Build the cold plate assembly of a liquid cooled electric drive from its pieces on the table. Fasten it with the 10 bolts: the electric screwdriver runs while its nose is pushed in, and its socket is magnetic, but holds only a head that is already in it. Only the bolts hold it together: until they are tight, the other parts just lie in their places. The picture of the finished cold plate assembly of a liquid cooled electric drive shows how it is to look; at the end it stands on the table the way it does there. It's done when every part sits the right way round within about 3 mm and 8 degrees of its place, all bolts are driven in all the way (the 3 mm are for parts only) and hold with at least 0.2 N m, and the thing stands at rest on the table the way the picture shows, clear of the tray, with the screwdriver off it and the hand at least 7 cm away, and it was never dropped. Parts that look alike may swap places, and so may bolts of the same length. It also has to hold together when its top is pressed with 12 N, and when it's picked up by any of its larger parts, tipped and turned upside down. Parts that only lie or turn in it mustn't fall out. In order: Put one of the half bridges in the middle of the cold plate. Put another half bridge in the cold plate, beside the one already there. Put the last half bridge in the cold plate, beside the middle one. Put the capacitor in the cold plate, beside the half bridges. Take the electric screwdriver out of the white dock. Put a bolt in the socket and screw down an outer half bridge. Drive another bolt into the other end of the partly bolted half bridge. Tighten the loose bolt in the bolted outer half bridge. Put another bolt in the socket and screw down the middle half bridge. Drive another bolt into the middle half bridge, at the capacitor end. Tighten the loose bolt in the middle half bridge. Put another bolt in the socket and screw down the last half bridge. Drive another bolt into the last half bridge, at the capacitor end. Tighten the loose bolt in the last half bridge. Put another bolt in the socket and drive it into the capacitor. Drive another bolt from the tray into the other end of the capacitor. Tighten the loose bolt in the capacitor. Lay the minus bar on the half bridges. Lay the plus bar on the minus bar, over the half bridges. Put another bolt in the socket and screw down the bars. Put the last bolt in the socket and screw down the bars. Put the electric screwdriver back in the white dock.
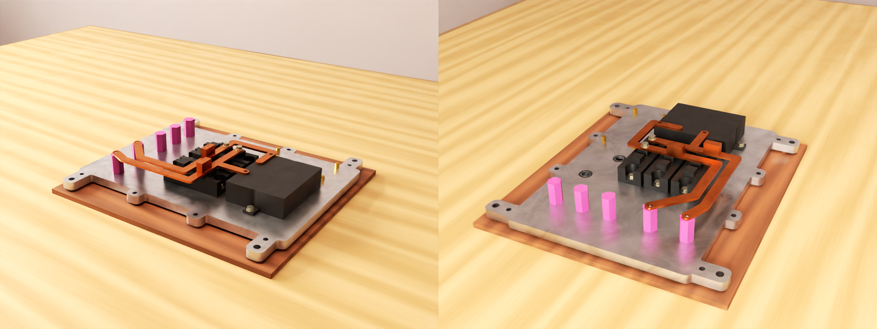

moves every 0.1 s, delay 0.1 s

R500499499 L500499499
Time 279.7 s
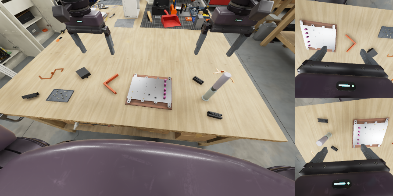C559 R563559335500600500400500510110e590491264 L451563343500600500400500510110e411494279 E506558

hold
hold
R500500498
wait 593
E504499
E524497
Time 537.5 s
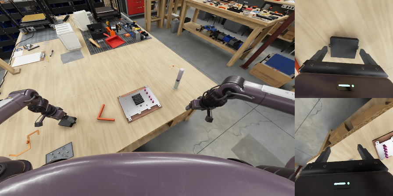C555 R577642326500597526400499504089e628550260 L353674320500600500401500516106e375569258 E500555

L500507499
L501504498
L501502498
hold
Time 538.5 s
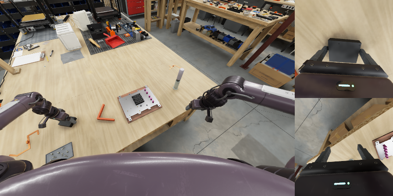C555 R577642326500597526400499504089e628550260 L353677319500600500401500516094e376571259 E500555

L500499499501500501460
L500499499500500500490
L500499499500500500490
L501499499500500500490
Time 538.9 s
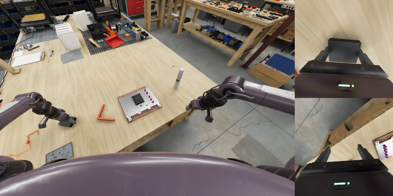C555 R577642326500597526400499504089e628550261 L353677319500600500401500516090e376571259 E500555

hold
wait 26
L501497499
L501494499
L501488500
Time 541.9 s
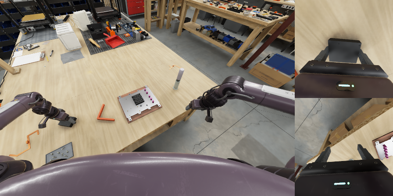C555 R577642326500597526400499504089e628550260 L353677319500600500401500516090e375570259 E500555

L504482501500503500500
L509477503500509500500
L517477506501517500500
L527484508500527500500
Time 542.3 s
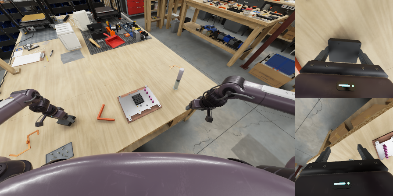C555 R577642326501597526400499504089e628550260 L356669321500600501403500526090e374566256 E500555

L533491510500534500500
L536494512500538500500
L536496512500539500500
L536496511500539500500
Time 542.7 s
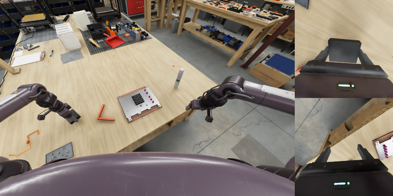C555 R577642326500597526400499504089e628550260 L370666326500600500431500572090e374567259 E500555

L537497510500540500500
L539497512501542500500e507502516
L541497512501543500500
L540496513500542500500
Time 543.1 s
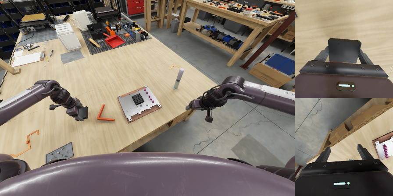C555 R577643326500597526400499504089e628550261 L387666331501600500487500599090e377568264 E500555

L539496512500540500500
L539495512501540500500
L539496511500540500500
L539496511500540500500
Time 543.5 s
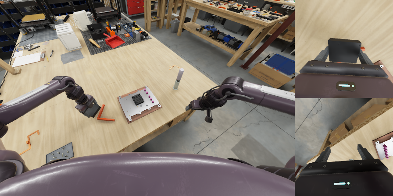C555 R577643326500597526400499504089e627550260 L404665337501600500549500587090e382570272 E500555

L538496511500540500500
L538495511500540500500e517500524
L539494512501540500500
L540495512501541500500
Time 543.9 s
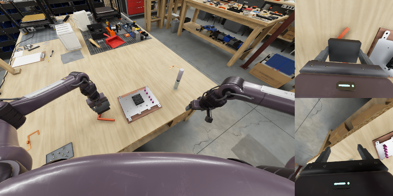C555 R577643326500597526400499504089e627550260 L421663342500600499591500541090e389571282 E500555

L540497511500542500500
L538496512500542500500
L536496513500540500500
L537496513500539500500
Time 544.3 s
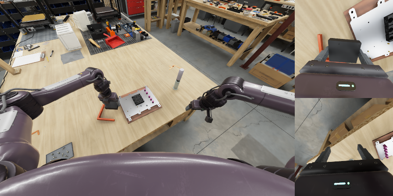C555 R577643326500597526400499504089e627550260 L439662348500600499597500478090e399571293 E500555

L538497512500540500500
L536498512501539500500
L533499511501535499500
L525503507500528499500
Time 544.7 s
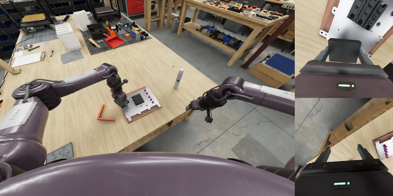C555 R577643326500597526400499504089e627550260 L455662354500600500568500426090e411569301 E500555

L517507504500519500500
L508509502500510500500
L502508500
L500505499
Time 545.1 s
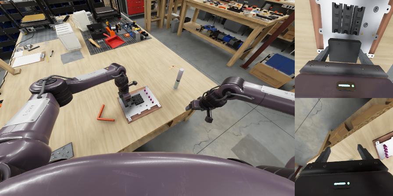C555 R577643326500597526400499504089e627550260 L462665356499600499547500412090e417570303 E500555

L499502498501500500500
hold
hold
hold
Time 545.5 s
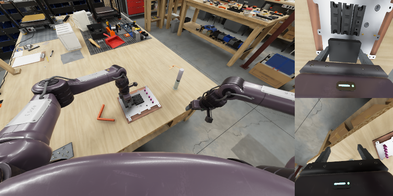C555 R577643326500597526400499504089e627550260 L462666356499600500547500412090e417571303 E500555

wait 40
L499500499
L499502499500501500500
L499506499
L498509499
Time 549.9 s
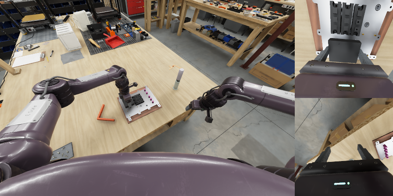C555 R577643326500597526400499504089e627550260 L462668356499600500546500411090e418571303 E500555

L498509498
L499507498
L500505498
L500503499
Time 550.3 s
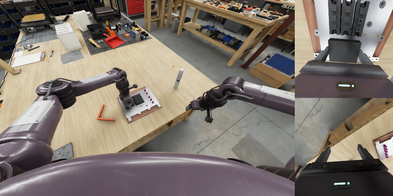C555 R577643326500597526400499504089e627550260 L462672356499600500546500411090e419573303 E500555

L500501499
L499500499
L499500499
L499500500
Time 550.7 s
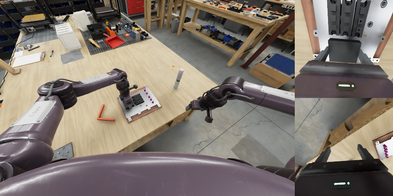C555 R577643326500597526400499504089e627550260 L462673356499600500546500411090e419574303 E500555

hold
L498499498
L499499498
L500499498
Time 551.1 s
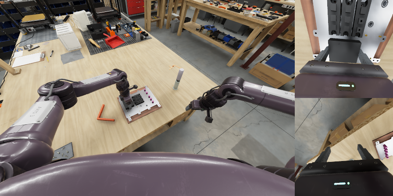C555 R577643326500597526400499504089e627550260 L461673356499600500546500411090e419574303 E500555

L501499499
L500499500
hold
L498500499
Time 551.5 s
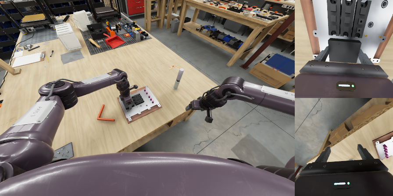C555 R577643326500597526400499504089e627550260 L462673356499600500546500411090e420574303 E500555

L498500499500500499500
L499500498
hold
hold
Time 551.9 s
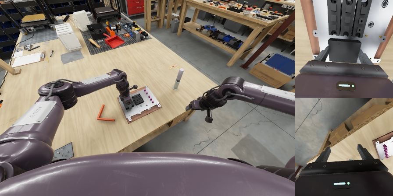C555 R577643326500597526400499504089e627550260 L462673356500600500546500411090e419574303 E500555

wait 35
L500500499500500500514
L500500499500500500512
hold
hold
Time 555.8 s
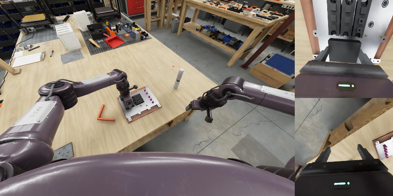C555 R577643326500597526400499504089e627550260 L462674356500600500546500411090e419574303 E500555

hold
hold
hold
hold
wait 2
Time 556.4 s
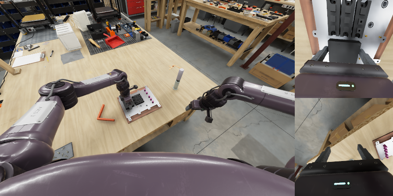C555 R577643326500597526400499504089e627550260 L462674356500600500546500411102e420574303 E500555

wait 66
L499498499
L499496499
L499489499
L498482498
L494474494
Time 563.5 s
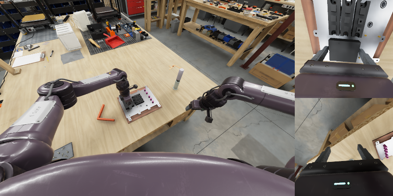C555 R577643326500597526400499504089e627550260 L462670356500600500546500411102e418572303 E500555

L488468489
L481467484e474478493
L474471477e470471490
L469474473e467471485
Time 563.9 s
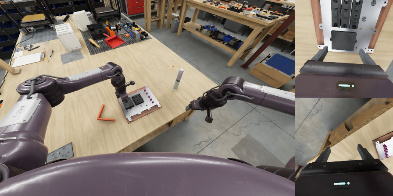C555 R577643326500597526400499504089e627550260 L455657351500600500546500411102e405562299 E500555

L468476471e467475481
Re499502502 L471479473e472479480
L476482478
L484487486
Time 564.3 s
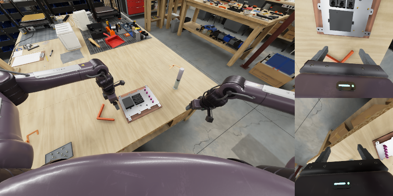C555 R577643326500597526400499504089e627550260 L443646340500600500546500411102e391552290 E500555

L491494491e495493495
Re499500503 L496497496
Le502498502
Re500503501
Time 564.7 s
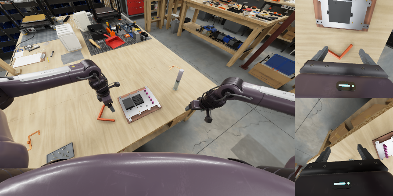C555 R577644326500597526400499504089e627549261 L439645336500600500546500411102e389551287 E500555

Le503498503
Re500503501
L500498500
hold
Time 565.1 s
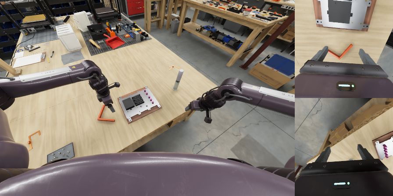C555 R577645326500597526400499504089e627552260 L439646337500600500546500411102e389553288 E500555

hold
hold
B500500507
B500500519
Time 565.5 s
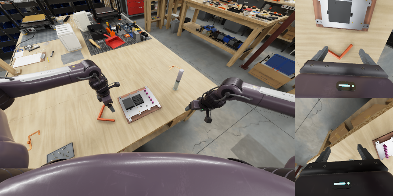C555 R577645326500597526400499504089e627551261 L439646337500600500546500411102e389553287 E500555

B500500534
B500500546
B500501557
B500501564
